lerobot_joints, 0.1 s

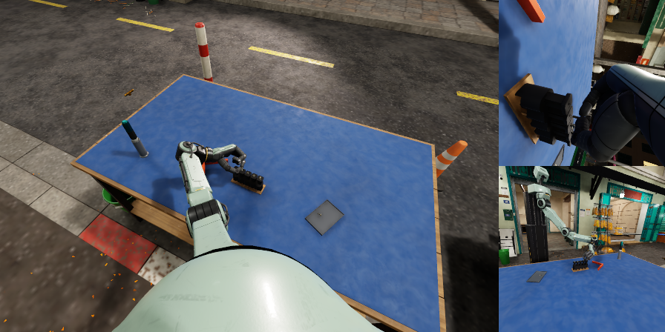R joints -17 38 46 -63 -94 30, 677 -35 105, -45 -71 -55, 85 -53 0, 0, tips 23 45 129, 25 67 130, 8 52 87, -13 49 77. Torso joints 659. Base. Camera 105 -7 871, 61 -6 -79, -10 -100 0
{"j1.pos": -17.3, "j2.pos": 38.4, "j3.pos": 46.1, "j4.pos": -63.3, "j5.pos": -94.4, "j6.pos": 29.8, "grip.pos": 0, "thumb_x.pos": 22.6, "thumb_y.pos": 44.9, "thumb_z.pos": 128.6, "index_x.pos": 24.6, "index_y.pos": 67.2, "index_z.pos": 130.5, "middle_x.pos": 8.2, "middle_y.pos": 52.1, "middle_z.pos": 86.9, "ring_x.pos": -13.4, "ring_y.pos": 48.8, "ring_z.pos": 77.4, "t1.pos": 658.5, "forward.pos": 0.0, "left.pos": 0.0, "turn_left.pos": 0.0}

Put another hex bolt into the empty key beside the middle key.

{"j1.pos": -17.3, "j2.pos": 38.6, "j3.pos": 45.3, "j4.pos": -63.3, "j5.pos": -94.1, "j6.pos": 30.4, "grip.pos": 0, "thumb_x.pos": 22.6, "thumb_y.pos": 45.9, "thumb_z.pos": 128.3, "index_x.pos": 24.8, "index_y.pos": 65.8, "index_z.pos": 130.2, "middle_x.pos": 8.2, "middle_y.pos": 52.2, "middle_z.pos": 87.1, "ring_x.pos": -13.4, "ring_y.pos": 48.8, "ring_z.pos": 77.5, "t1.pos": 658.5, "forward.pos": 0.0, "left.pos": 0.0, "turn_left.pos": 0.0}
